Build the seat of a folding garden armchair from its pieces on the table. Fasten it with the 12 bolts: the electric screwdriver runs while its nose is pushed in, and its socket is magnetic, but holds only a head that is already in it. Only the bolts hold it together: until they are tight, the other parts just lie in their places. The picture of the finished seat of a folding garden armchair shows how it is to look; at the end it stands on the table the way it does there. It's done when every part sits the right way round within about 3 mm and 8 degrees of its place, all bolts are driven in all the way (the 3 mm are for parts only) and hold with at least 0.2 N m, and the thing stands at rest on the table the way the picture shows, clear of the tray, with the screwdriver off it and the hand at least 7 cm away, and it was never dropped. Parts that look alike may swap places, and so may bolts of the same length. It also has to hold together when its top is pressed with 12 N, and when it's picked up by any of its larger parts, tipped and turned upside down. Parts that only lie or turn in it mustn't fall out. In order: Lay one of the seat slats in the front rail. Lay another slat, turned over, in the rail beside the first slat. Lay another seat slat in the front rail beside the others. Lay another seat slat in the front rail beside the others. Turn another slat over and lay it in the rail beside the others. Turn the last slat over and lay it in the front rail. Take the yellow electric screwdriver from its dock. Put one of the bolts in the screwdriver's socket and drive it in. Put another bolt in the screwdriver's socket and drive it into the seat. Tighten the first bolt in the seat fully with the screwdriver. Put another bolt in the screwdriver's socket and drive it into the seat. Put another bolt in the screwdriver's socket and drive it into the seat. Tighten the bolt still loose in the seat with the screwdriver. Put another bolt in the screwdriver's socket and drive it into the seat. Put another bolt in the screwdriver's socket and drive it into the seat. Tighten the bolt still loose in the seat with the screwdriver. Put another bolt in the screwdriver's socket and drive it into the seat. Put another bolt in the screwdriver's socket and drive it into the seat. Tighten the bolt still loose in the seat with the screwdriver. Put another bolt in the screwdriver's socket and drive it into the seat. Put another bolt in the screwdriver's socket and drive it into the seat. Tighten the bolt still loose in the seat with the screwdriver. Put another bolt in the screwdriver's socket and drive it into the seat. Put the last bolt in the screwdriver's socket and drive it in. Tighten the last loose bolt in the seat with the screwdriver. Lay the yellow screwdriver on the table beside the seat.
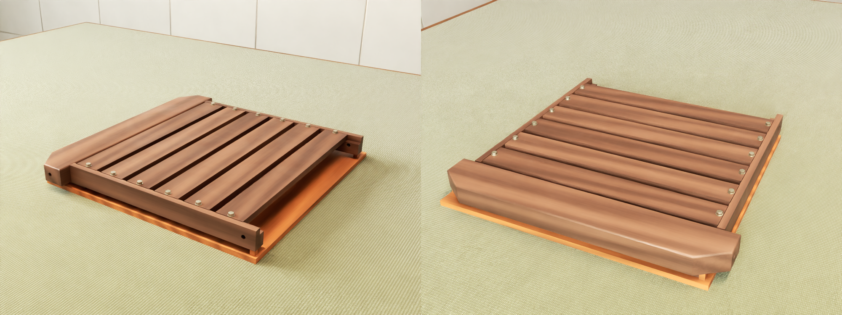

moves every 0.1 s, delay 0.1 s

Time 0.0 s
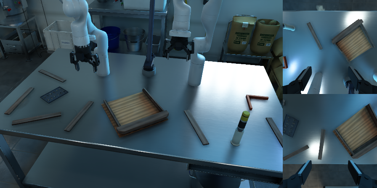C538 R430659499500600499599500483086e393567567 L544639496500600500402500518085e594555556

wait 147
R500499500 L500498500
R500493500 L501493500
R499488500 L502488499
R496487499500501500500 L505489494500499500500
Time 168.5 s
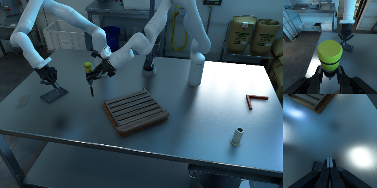C538 R376702524548587491459514410000e349591596 L436659488419559508510500599031e546574533

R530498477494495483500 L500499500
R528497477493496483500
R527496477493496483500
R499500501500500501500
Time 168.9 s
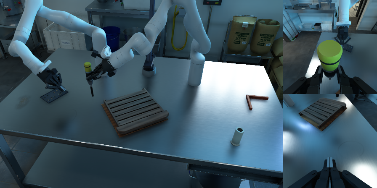C538 R388700514568572488468514406000e339606592 L436659488419559508510500600031e546574533

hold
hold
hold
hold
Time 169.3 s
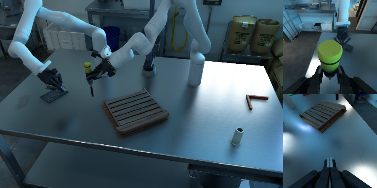C538 R387701515566574488467515407000e341602593 L436659488419559508510500599031e546574533

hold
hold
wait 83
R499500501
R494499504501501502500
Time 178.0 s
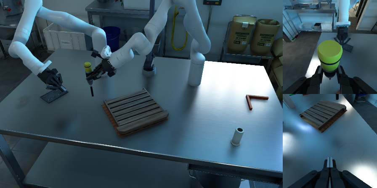C538 R387701516565575488467515407000e341601593 L436659488419559508510500599031e546574533

R488499508502501504514
R480500512503502508509
R474504515505503511500
R470505518506505514500
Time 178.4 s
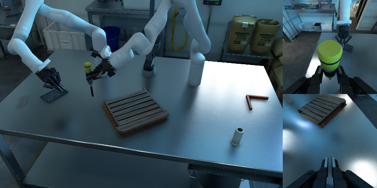C538 R379701520557582490462515409009e345595595 L436659488419559508510500599031e546574533

R468508520506505516500
R467508519506506517500
R468508518506506517500
R469507518506506517500
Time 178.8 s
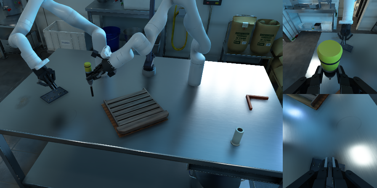C538 R365705528536593494452513413008e354585596 L436659488419559508510500599031e546574533

R468508520505506517500
R467511521505506518500
R467515520504506518500
R473519516503505515500
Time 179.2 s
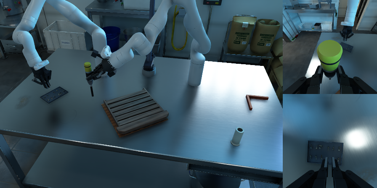C538 R351710537511599499442505419008e363578593 L436659488419559508510500599031e546574533

R481522511503504512500
R491522505502502508500
R498519501
R501514501
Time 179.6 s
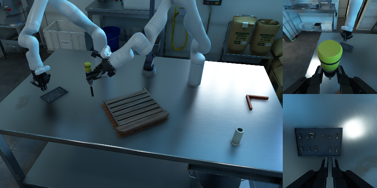C538 R346718540500600501438501421008e363578588 L436659488419559508510500599031e546574533

R501508500
R500503499
R500501500
hold
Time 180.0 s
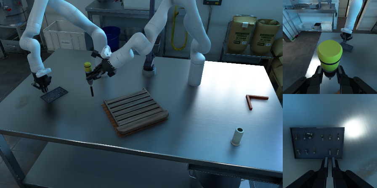C538 R346721540500600501439501421008e363579586 L436659488419559508510500599031e546574533

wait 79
R501501499
R501503498
R502505498
R503506499
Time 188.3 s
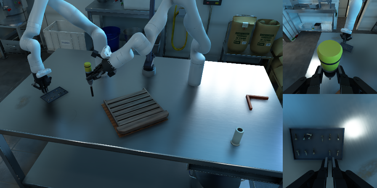C538 R346722539500600501439501421008e362580585 L436659488419559508510500599031e546574533

R503506498
R502506497
R501505498
R501505499
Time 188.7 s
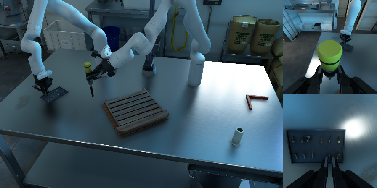C538 R347724538500600501439501421008e362581583 L436659488419559508510500599031e546574533

R501504500
R500503499
R499502500499501501500
R500503500
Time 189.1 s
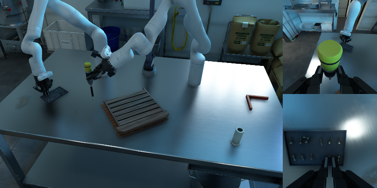C538 R347726538499600500438500421008e361581583 L436659488419559508510500599031e546574533

R501502501500500500500
hold
hold
R499500500500500500492
hold
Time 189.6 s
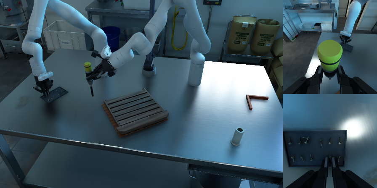C538 R347726538499600500438500421008e361582582 L436659488419559508510500599031e546574533

R500500500
hold
hold
hold
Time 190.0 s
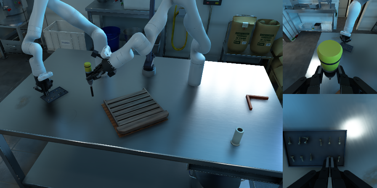C538 R347726538499600501438500421002e361582582 L436659488419559508510500599031e546574533

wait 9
R500499500
R500497500
R499494500
R499492500
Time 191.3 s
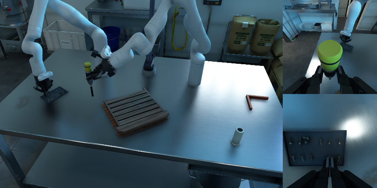C538 R347725538499600500438500421002e362581583 L436659488419559508510500599031e546574533

R500489500
R501486501
R502478500500500498500
R503471499500499496500
